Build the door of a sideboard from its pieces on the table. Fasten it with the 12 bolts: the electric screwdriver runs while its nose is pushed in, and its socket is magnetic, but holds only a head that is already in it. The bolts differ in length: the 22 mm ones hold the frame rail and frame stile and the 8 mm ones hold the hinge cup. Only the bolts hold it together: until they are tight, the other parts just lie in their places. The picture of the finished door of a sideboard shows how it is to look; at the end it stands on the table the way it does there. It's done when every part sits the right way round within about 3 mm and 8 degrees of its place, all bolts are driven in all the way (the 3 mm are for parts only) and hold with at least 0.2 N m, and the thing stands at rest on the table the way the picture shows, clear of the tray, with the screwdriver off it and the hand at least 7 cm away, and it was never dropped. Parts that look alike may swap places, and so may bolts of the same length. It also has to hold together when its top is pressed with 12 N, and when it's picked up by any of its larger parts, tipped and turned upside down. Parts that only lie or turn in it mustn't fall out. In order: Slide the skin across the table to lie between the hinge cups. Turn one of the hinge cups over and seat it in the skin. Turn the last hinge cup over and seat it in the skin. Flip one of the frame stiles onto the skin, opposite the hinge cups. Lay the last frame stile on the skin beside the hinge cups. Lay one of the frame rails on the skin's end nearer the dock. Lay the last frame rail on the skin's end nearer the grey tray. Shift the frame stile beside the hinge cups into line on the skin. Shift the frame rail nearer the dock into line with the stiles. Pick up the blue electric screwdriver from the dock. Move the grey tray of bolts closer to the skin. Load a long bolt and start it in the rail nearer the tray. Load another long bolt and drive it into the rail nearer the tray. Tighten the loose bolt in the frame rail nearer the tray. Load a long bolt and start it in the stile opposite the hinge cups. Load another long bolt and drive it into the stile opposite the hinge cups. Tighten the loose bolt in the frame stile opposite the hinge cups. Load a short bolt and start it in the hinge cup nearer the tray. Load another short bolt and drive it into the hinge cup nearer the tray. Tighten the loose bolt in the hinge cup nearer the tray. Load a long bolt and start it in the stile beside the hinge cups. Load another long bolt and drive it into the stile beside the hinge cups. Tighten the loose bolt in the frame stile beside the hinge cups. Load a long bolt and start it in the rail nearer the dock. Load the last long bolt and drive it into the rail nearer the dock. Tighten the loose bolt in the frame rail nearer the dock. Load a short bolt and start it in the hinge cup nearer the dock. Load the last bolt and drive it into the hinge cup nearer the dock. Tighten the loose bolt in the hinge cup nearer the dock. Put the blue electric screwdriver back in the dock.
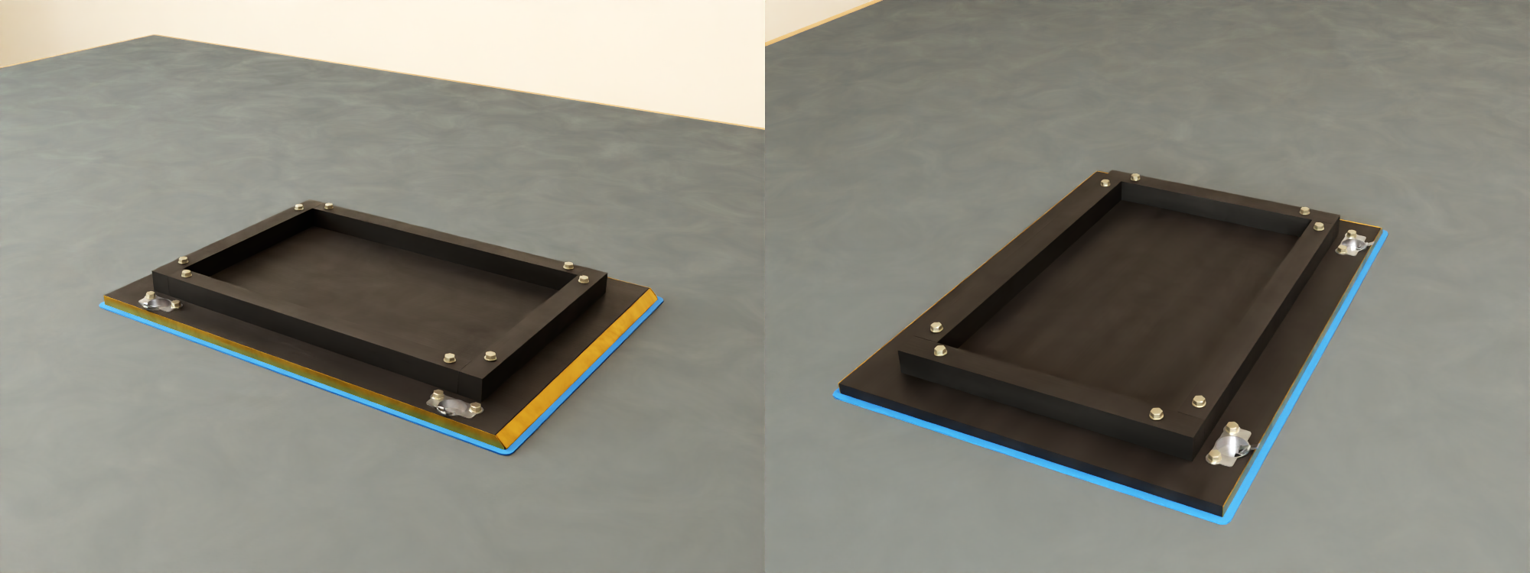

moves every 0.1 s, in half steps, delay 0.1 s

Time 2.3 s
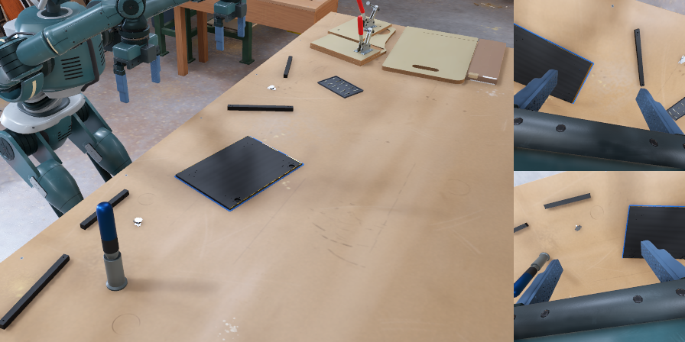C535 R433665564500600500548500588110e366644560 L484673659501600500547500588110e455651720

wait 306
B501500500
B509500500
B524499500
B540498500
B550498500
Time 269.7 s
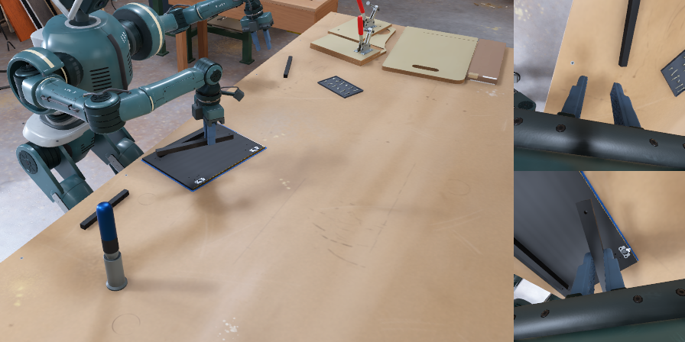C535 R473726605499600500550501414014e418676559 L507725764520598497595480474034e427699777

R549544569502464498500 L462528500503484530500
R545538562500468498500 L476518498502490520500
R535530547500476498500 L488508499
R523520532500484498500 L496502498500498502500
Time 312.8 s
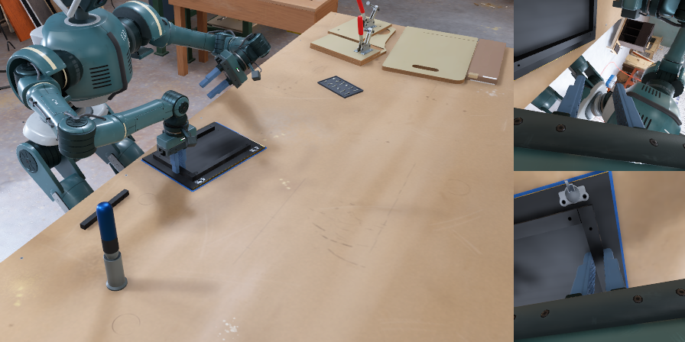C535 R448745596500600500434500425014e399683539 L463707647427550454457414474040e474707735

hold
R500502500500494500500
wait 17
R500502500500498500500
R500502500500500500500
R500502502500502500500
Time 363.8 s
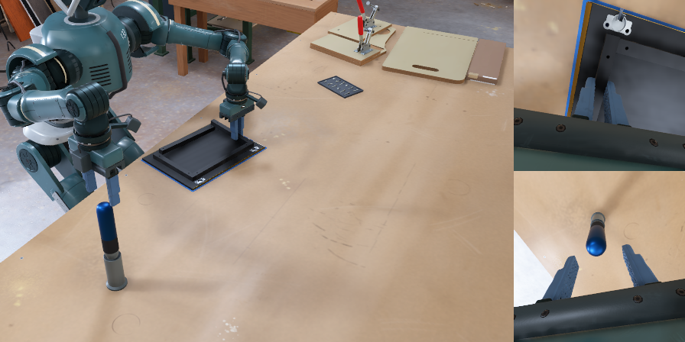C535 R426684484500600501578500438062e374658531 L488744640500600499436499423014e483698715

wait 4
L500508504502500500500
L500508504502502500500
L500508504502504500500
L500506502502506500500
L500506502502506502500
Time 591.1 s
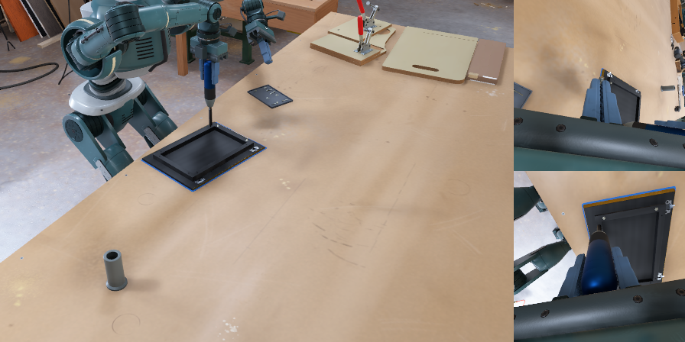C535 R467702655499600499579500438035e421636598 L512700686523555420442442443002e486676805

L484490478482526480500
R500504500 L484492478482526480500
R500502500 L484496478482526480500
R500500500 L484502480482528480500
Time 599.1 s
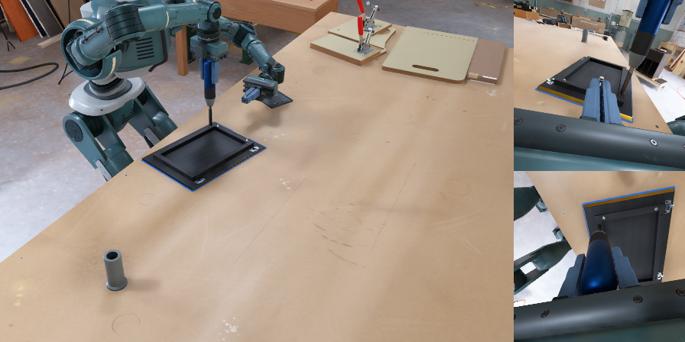C535 R467702655499600499579500438035e420636598 L493725667453502412412501547002e489717784

R500486500
R502472502
R509456505
R519450510
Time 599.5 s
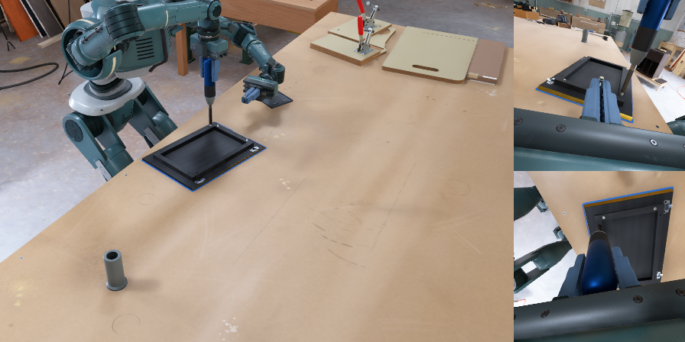C535 R467698655499600499579500438035e420634598 L493725667453502412412501547002e489717784

R534444517
R549442523
R562444532
R568450535
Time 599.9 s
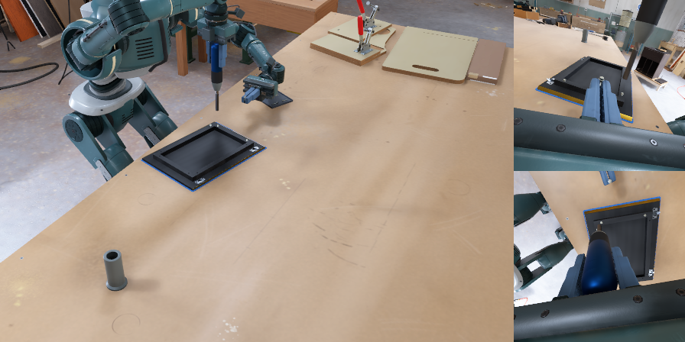C535 R475686659499600499579501438035e426631607 L493725667453502412412501547002e489717784

R570460535
R564472534
R553486527
R538498518
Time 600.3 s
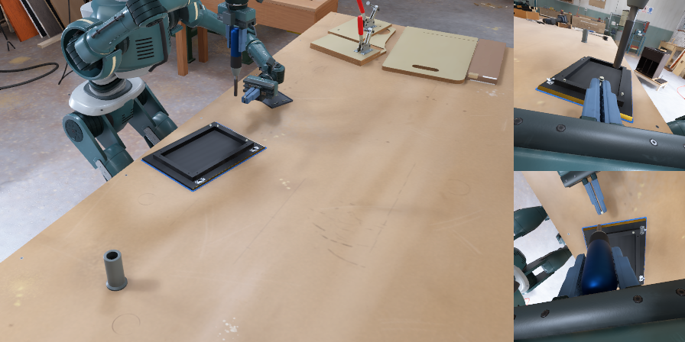C535 R490679666499600499579501438035e434632619 L493725667453502412412501547002e489717784

R521508508e510502517
R508512503
R500510502
R500508500
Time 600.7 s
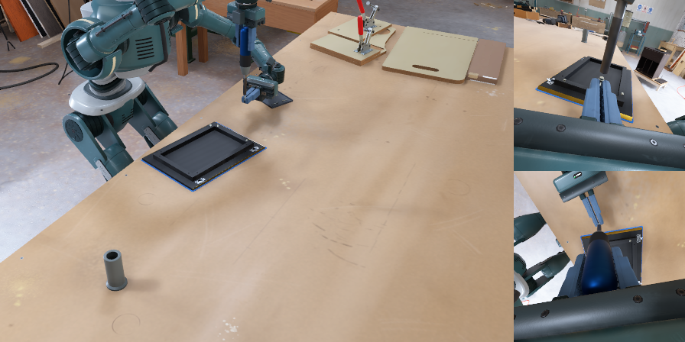C535 R494681668499600499579500438035e436633621 L493725667453502412412501547002e489717784

R500504500
hold
hold
hold
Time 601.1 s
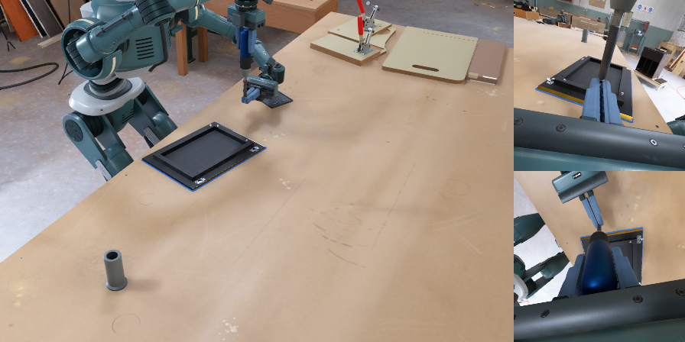C535 R494682668499600499579500438035e436633621 L493725667453502412412501547002e489717784

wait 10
R500500500
R500502500
R500506500
R498508500
R498510500
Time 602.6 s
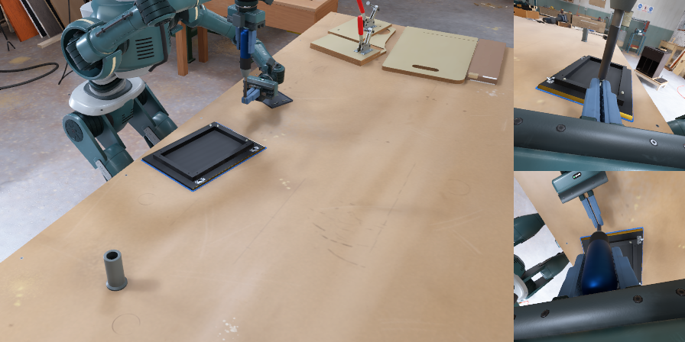C535 R494683668499600499579500438035e436633621 L493726667453503412412501547002e489717784

R500512500
R500512500
hold
R498504500
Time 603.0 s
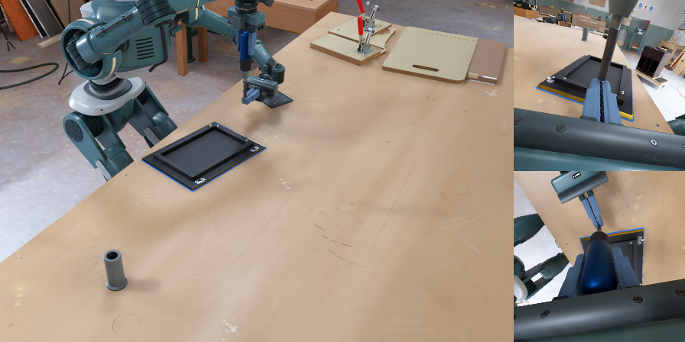C535 R494684668499600499579500438035e437634621 L493726667453503412412501547003e489717784

R500500500 L500494498498500502508
R500498500
R500498500
R498498500
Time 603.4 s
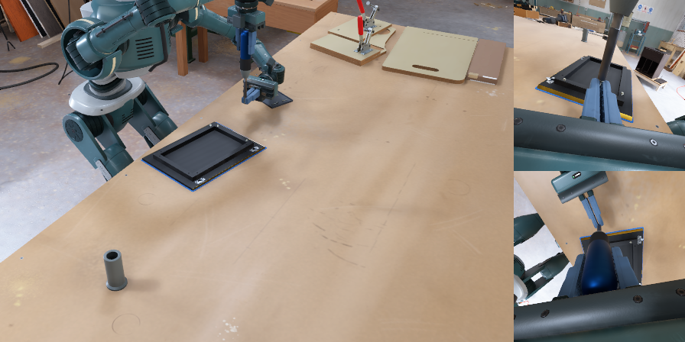C535 R494683668499600499579500438035e436633621 L493726667453502412412500547002e489717784

hold
L500498500500500500508
hold
hold
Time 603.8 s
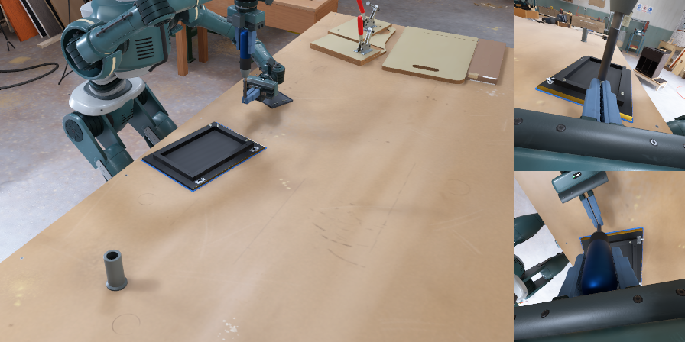C535 R494683668499600499579500438035e436633621 L493726667452503412412500548002e489717784

hold
hold
L500498500498498500508
hold
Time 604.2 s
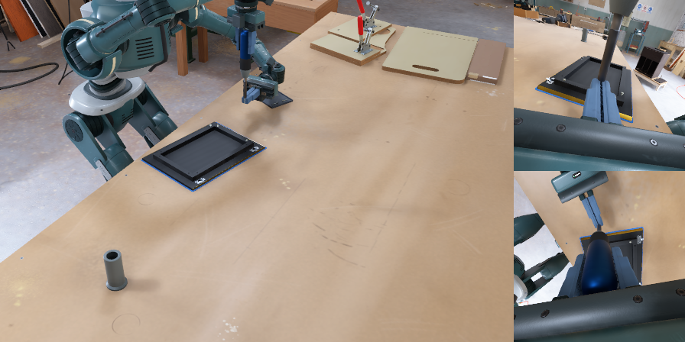C535 R494683668499600499579500438035e436633621 L493725667453502412412501547000e489717784

L500498500500500500490
hold
hold
hold
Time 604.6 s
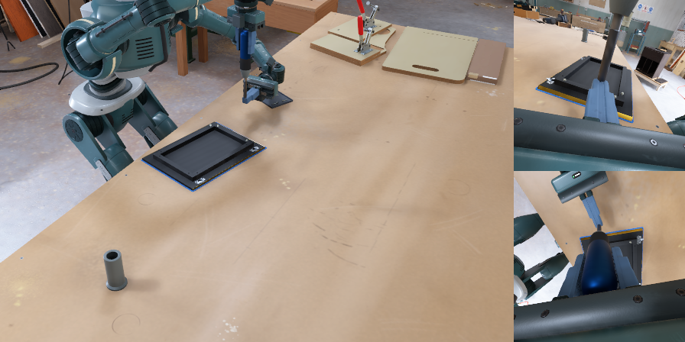C535 R494683668499600499579500438035e436633621 L493725667453503412412500547000e489717784

hold
hold
hold
hold
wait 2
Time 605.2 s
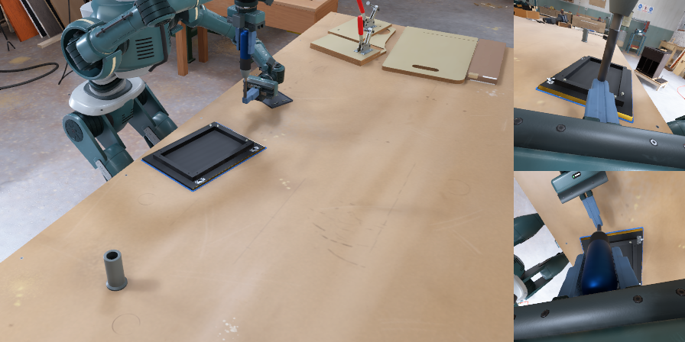C535 R494683668500600499579500438035e436633621 L493725667453503412412500547000e489717784

hold
hold
hold
hold
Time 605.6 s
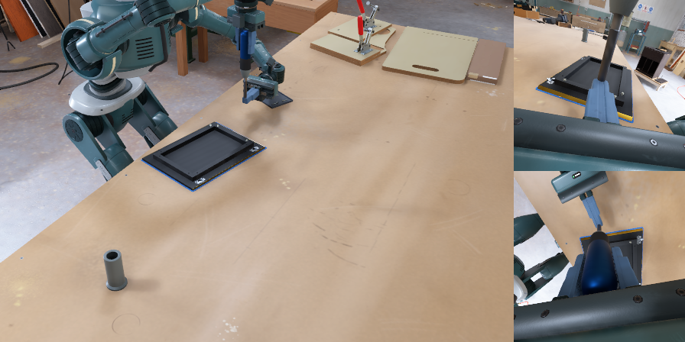C535 R494683668499600499579500438035e436633621 L493725667453503412412500547000e489717784

hold
L500500500500500500514
L500500500500500500509
hold
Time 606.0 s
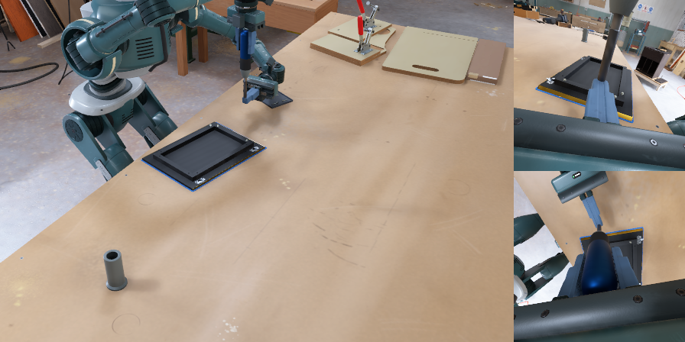C535 R494683668499600499579500438035e436633621 L493726667453503412412501547000e489717784

hold
hold
hold
L498498502
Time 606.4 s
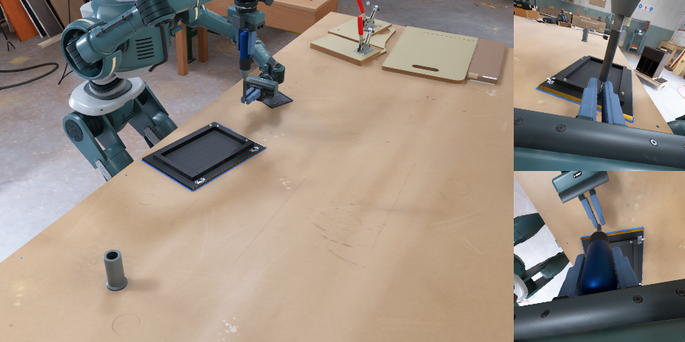C535 R494683668499600499579501438035e436633621 L493726667453503412412501547008e489717784

L501498506
L505500512
R500496498 L512500521502500498500
R498494496 L517500532507502493500
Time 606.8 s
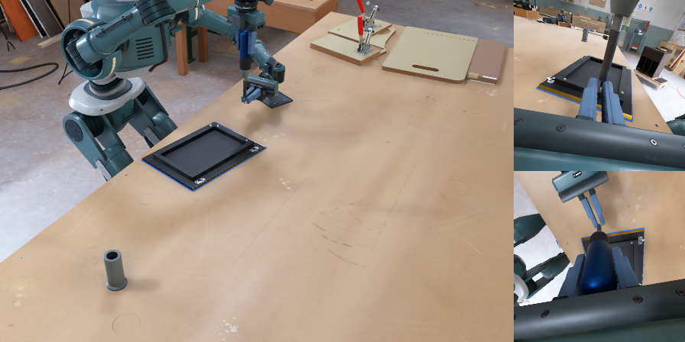C535 R494683668499600500579501438035e436633621 L494726669453503412412501547008e489716785

R493488495 L518502542515506486500
R485486487 L521506546524508479500
R467486473 L521506548533512470500
R450488459 L521508552539514466500
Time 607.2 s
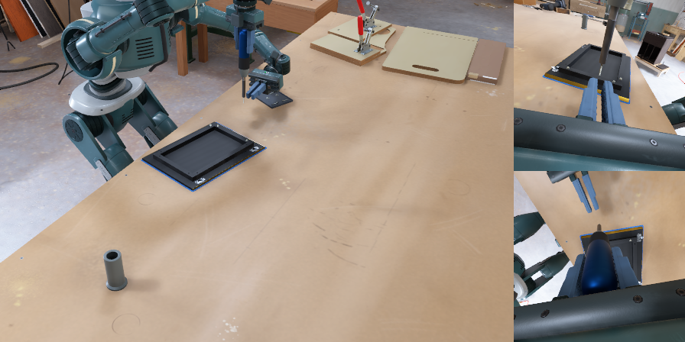C535 R491681666499600499579500438035e433632617 L499726678450521416414504551008e491706790

R436494444 L524510554542514461500
R427498437e434492426 L524514554544514459500
R421502434 L526516554546514459500
R417504432 L526518554546514461500
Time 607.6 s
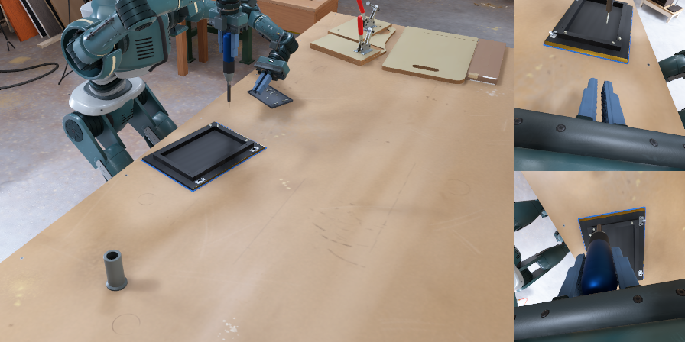C535 R477681654500600499579500438035e420631602 L504729690454559434423510562008e494696792

R418506430 L526520556544516461500
R420508430e415516436 L528522557544516459500
R421510432 L528522557544516459500
R419512434 L528524555544514461500
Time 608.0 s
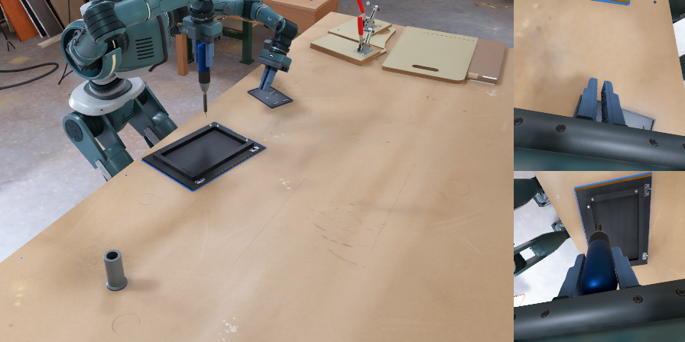C535 R460683639500600499579500438035e402635587 L510733702471588463433509574008e496690790

R419514432e407536451 L528528553542514463500
R421518432 L527530549539512466500
R423520436 L522528538529510473500
R430520441 L515524527520508482500e503494494
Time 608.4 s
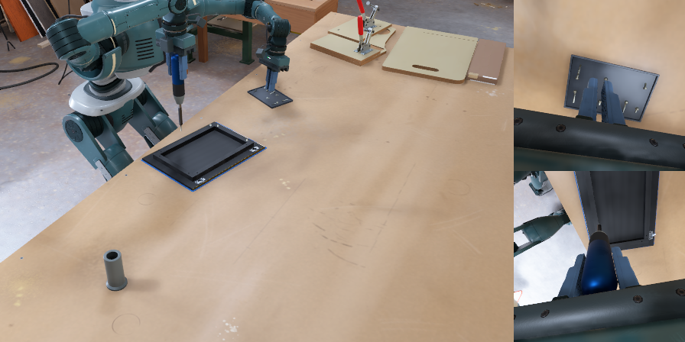C535 R442687624500600499579500438035e382644578 L516739713494600492442503581008e498689788

R443522452 L508520515513504491500
R460522464 L503514508506502495500
R478518480
R491512491 L500502500
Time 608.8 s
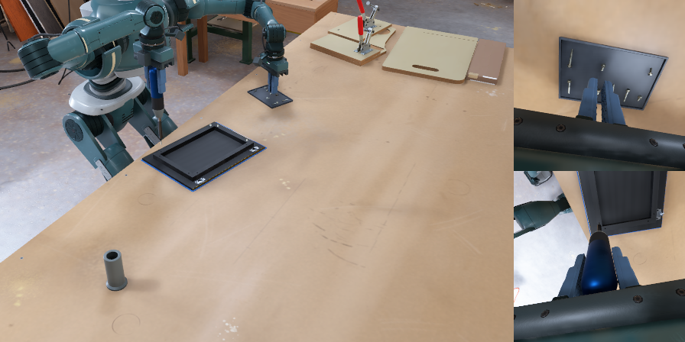C535 R431692615499600499579500438035e370652574 L518743716501600500444500583008e498689788

hold
hold
R500496500
hold
hold
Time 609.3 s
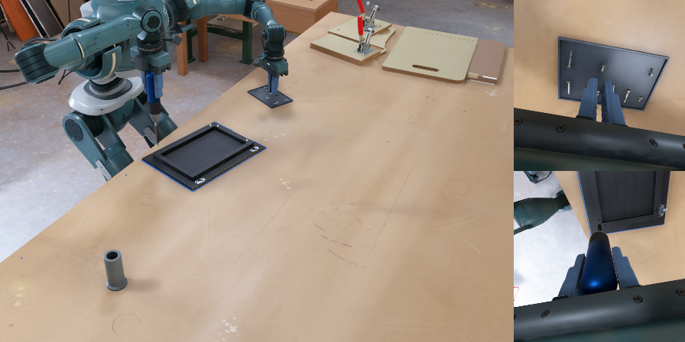C535 R431693614499600499579500438035e370653574 L518743716500600500444500583008e498689788

hold
hold
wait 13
R502500502 L498504498
R504500504 L494508497500502500500
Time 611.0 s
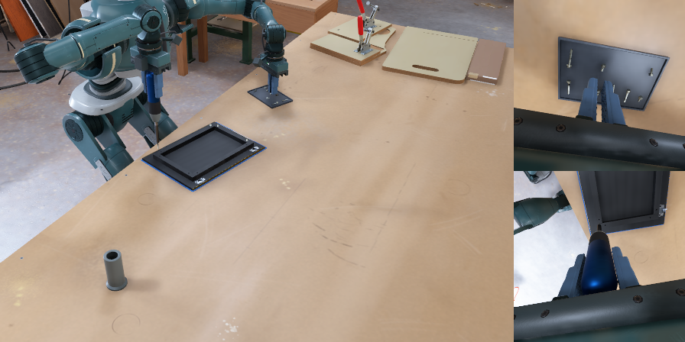C535 R431693614499600499579500438035e370653574 L518743716500600500444500583008e498689788

R505504506 L491512495500506500500
R507506507 L491516493500506500500
R505508506 L491516495
R502508502 L496516496
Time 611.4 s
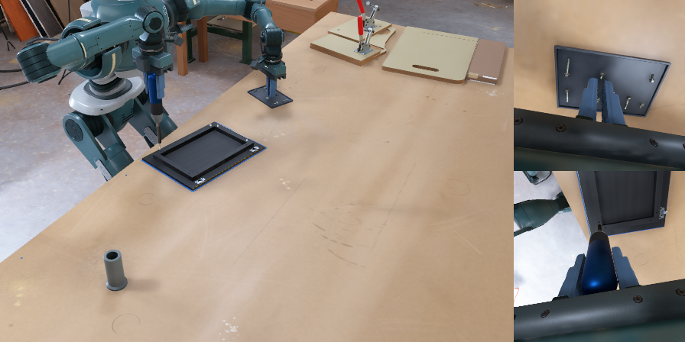C535 R432695616499600499579500438035e372653574 L516746714500600500447500585008e498690787

R500508500 L498512500
R500508500 L500508500
R500506502 L500504500
R500504502
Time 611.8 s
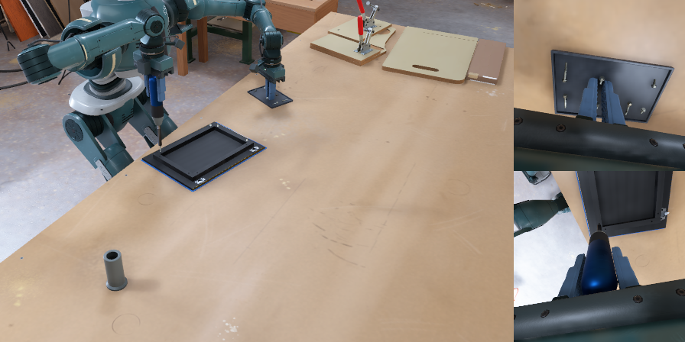C535 R432697616499600499579500438035e372653574 L515748714500600500447500585008e498691787

R500504500
hold
L500504500500500500492
hold
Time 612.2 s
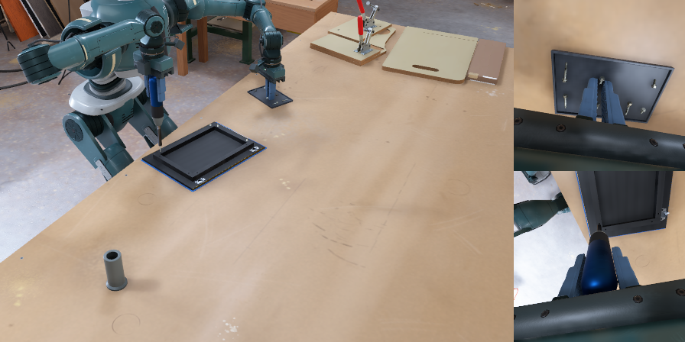C535 R432697616499600499579500438035e372653574 L515748714500600500447500585007e498691787

hold
hold
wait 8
R500500500
R500496500
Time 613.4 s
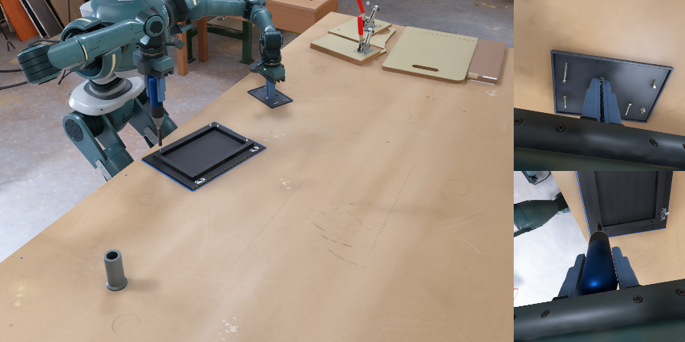C535 R432697616499600499579500438035e372653574 L515748714500600500447500585002e498691787

R502496500
R502494500
R502496502
R502500502
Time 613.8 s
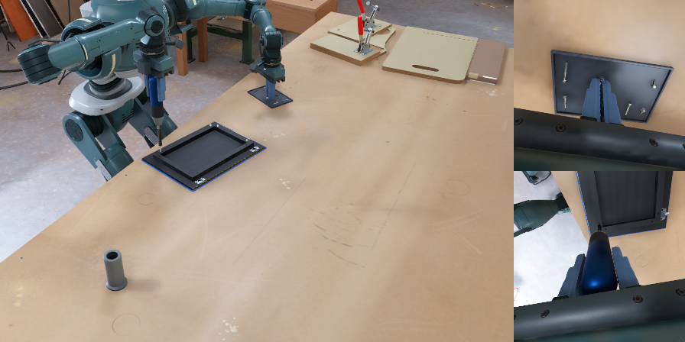C535 R432697616499600499579500438035e372653574 L515748714500600500447500585002e498691787

R500504500
R500504500
R500502500
hold
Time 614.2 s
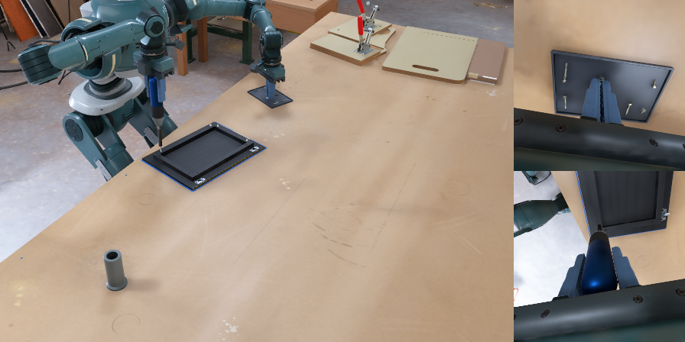C535 R432698616499600499579500438035e372654574 L515748714500600500447500585002e498691787

hold
hold
hold
hold
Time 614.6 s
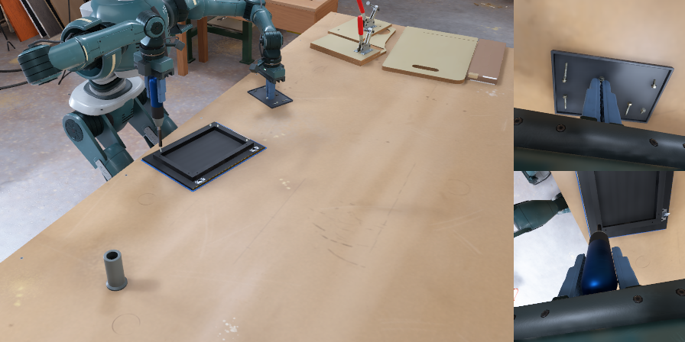C535 R432698616499600499579500438035e372654574 L515748714500600500447500585002e498691787

hold
hold
hold
hold
hold
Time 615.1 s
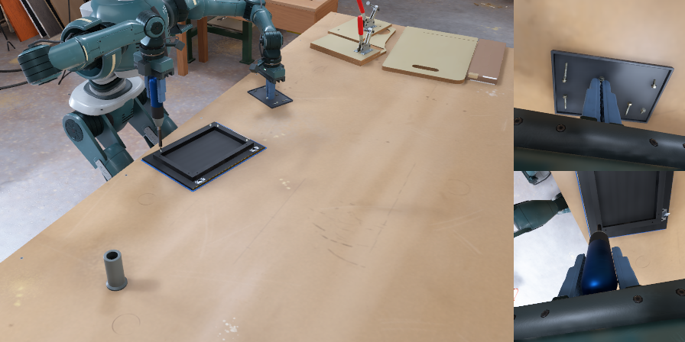C535 R432698616499600499579500438035e372654574 L515748714500600500447500585002e498691787

R500500500 L502500500
R500504500 L502494500
R500508500 L502484500
R500510500 L500474500
R500512500e496500502 L495470494496500502500
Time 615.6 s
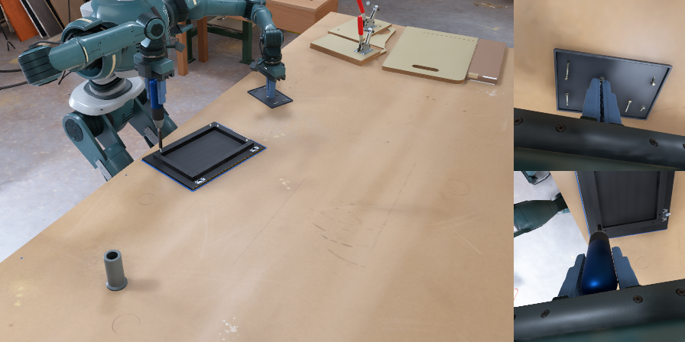C535 R432700616499600499579500438035e372654574 L516745714500600500447500585002e499690787

R500512500 L491470487493498507500
R500508502 L488472477485494514500
R500510500 L483476468480490520500
R500510500 L480478462476488523500e498496502
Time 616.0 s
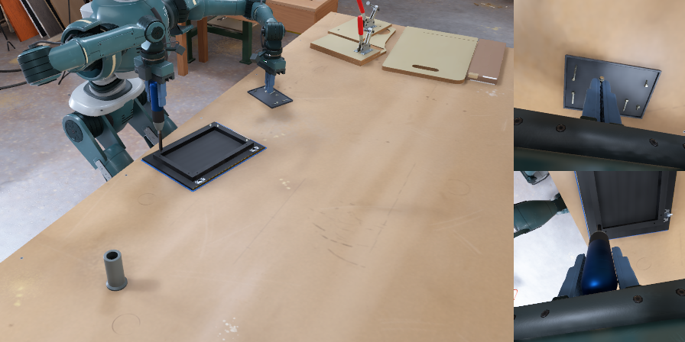C535 R432701616499600499579500438035e371654574 L513739710491599490444503582002e499690787

R500508500 L480476458474490523500
R500508500 L482476458474490525500
L480478458474490525500
L482478458474488523500
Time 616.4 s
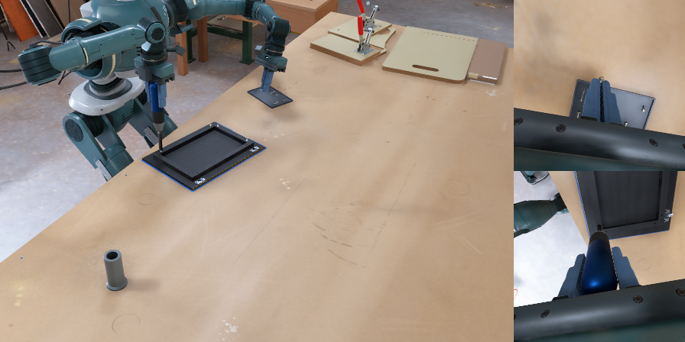C535 R432702616499600499579500438035e372654574 L508734701476593471436508577002e498690787

L480480460474488525500
L482482460474488525500
R500508500 L482486458474490523500
L480486458474490523500
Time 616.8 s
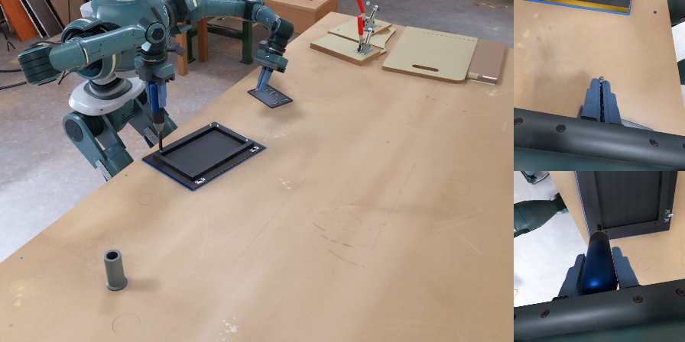C535 R432702616499600499579500438035e372654574 L504730692464580452429509569002e497693788

L482486460474488525500
L482488460474488525500
L482490460474490523500
R500508500 L482492460474490523500
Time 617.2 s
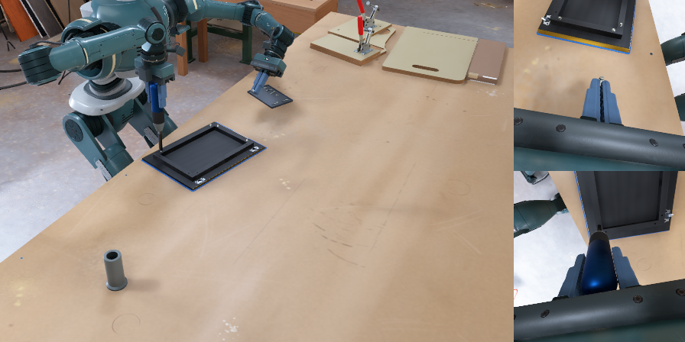C535 R432702616499600499579500438035e372654574 L500727683456562435422509562002e496698788

L484494459474488525500
L484496461474488525500
L484496461474488523500e490530497
L484496461474488523500
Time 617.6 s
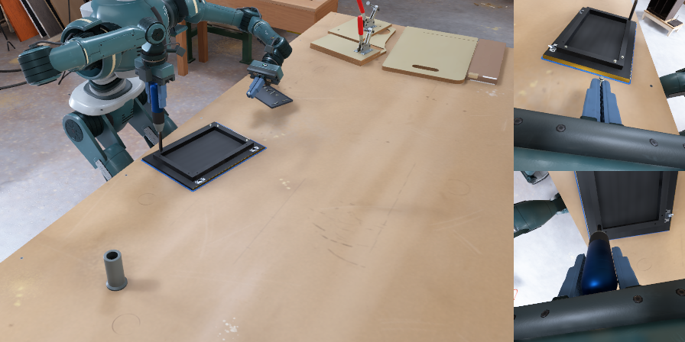C535 R432702616499600499579500438035e372654574 L496726674453539421415505553002e494705787

L486498463476490523500
R498508500 L489498473482492518500
L494498481487494511500
L497500490493496507500
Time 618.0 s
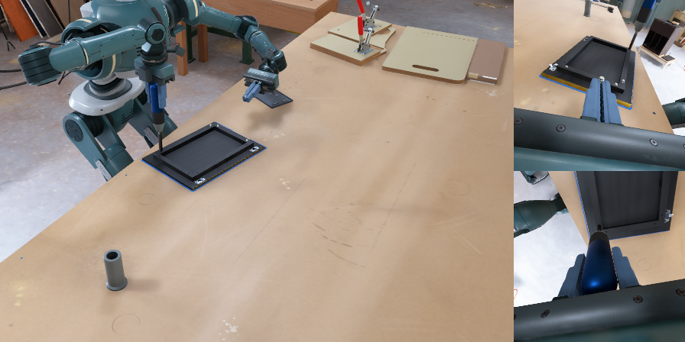C535 R432702616499600499579500438035e371655574 L494725668454521414412501547002e492711785

hold
R500508500
hold
hold
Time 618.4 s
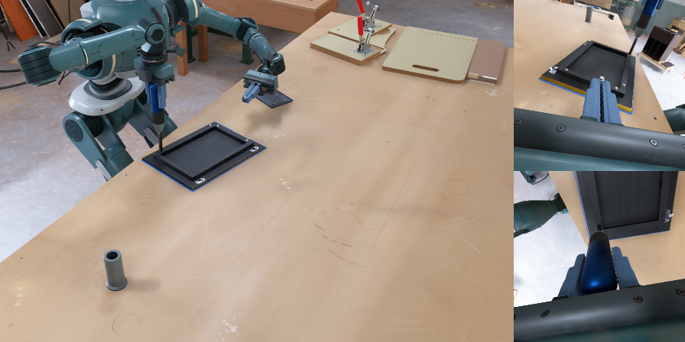C535 R432702616499600499579500438035e371655574 L494725668454520413412500547002e491712785

hold
hold
hold
hold
